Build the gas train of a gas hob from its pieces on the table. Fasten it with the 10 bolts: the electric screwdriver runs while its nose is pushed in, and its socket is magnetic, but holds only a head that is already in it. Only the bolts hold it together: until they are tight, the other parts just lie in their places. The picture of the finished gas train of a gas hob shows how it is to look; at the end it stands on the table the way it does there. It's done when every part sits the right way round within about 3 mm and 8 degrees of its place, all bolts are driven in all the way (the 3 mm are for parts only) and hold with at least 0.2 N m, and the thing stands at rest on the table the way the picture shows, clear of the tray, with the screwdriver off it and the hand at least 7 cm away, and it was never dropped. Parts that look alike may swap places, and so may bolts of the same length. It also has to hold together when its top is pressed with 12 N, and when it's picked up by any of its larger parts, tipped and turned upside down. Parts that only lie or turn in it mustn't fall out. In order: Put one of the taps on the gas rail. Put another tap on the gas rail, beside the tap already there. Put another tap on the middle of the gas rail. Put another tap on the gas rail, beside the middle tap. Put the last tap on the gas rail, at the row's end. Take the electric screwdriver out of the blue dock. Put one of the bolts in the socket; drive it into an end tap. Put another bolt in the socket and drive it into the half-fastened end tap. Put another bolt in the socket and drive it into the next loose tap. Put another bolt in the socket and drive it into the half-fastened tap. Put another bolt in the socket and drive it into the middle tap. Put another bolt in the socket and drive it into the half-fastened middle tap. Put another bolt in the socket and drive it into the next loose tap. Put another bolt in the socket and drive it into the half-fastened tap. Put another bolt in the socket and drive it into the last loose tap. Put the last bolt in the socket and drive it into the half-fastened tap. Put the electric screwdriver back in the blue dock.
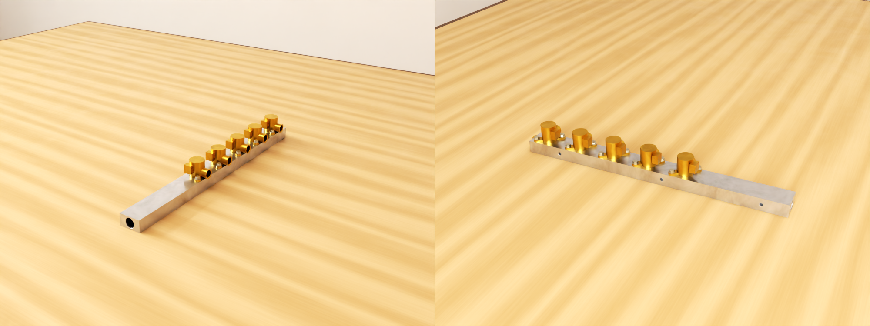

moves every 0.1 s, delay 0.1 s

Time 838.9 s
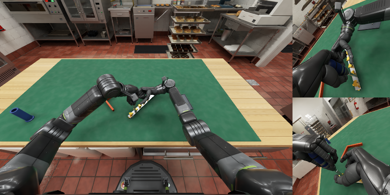C549 R489617344440532426422501563027t515518624i515576626m506544574r490540566l479539560e558606290 L483609338502600502452502413025t515475624i524435625m507434625r490457556l478458550e409597285 E500546

R490498487t503533489i504468489m500500497r500500497l501500497
R492497489t499490502i498511502m500500502r500500502l500500502
R493498490t499481504i497519504m500500502r500500502l500500502 Li498515495m499516493
R494498491t500477504i498522504m500500502
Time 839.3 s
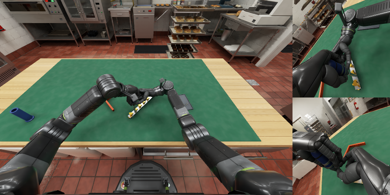C549 R485616340440532427423501564005t515533621i516562623m506544572r490540564l479539558e558610287 L483609338502600501452502413025t515476624i523436625m507435625r490457556l478458550e408597285 E500546

Rt500492502i499507501m500500501r500500501l500500501 Lt503465486
Rt500507500i500496500
Rt500511500i500495500
Ri500495500
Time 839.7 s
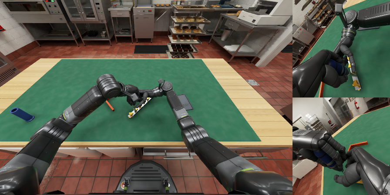C549 R484616338440532426422501563025t515519625i515575625m506543574r490540566l479539559e557611286 L483609338502600502452502413025t516475624i524436625m506435625r490457556l478458550e409597285 E500546

Rt500505500i500495500
Rt500504500i500494500
Rt500504500i500494500
Rt500504500i500494500
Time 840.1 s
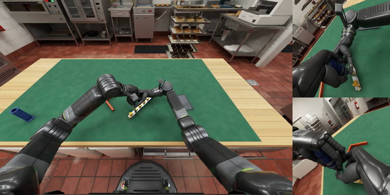C549 R484616338440531426422501563013t515529624i515569626m507543574r490540566l479539559e557611286 L483609338502600501452502413025t516475624i524436625m506435625r490457556l478458550e409597285 E500546

Rt500499500i501494500
Ri501494500
Rt500502500i500498500
Rt501516496i502487496m500500499r500500499l500500499
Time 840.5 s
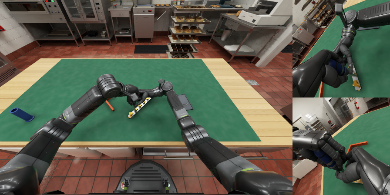C549 R484616338440532426422501563010t515528625i516562626m507544574r490540566l479539559e557611286 L483609338502600501451502413025t516475624i524436625m506435625r490457556l478458550e409597285 E500546

Rt503528490i505475489m500500497r500500497l500500497
Rt504534485i506468484l501500497
Rm500500497r500500497
Rt504533485m500500497r500500497l501501498 Lt503466487
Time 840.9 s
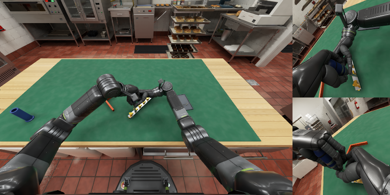C549 R484616338440532426422501563005t515532624i515560625m507544571r490540563l479539557e557611286 L483609338502600502452502413025t516475624i524436625m506435625r490457556l478458550e409597285 E500546

Ri506469484m500500497l501500498
Rm500500497r500500497l500500498
Rm500500497r500500497l500500498e488501499
Rm500500497l500500498
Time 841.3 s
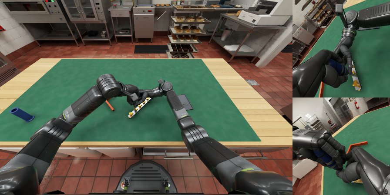C549 R484616338440532426422501563005t515533624i516561625m507544568r490540561l479539555e557611286 L483609338502600501452502413025t516475624i524436625m506435625r490457556l478458550e409597285 E500546

Rm500500497r500501498l500501498 Li497516494
Rm500500497r500501498
Rm500501498l500501499
Rm500501498r500501499l500501499
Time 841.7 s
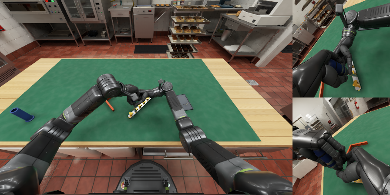C549 R484616338440531426422501563005t515533624i516561625m507544564r490541558l479540552e555611285 L484609338502600502452502413025t516475624i524436625m506434625r490457556l478458550e409597285 E500546

hold
Rr499501499l500501499
Rr499501499
hold
Rr500501499
hold
hold
Rr500501500
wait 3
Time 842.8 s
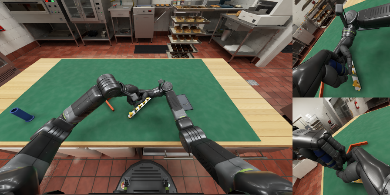C549 R484616338440531426422501563005t515533624i516561625m507545563r490543556l478542551e555611285 L483609338502600502452502413025t516475624i524436625m506434625r490457556l478458550e409597285 E500546

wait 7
L501501499
R500500500 L501506499
R500501500e505498503 L500510499
R500501500 L500511498
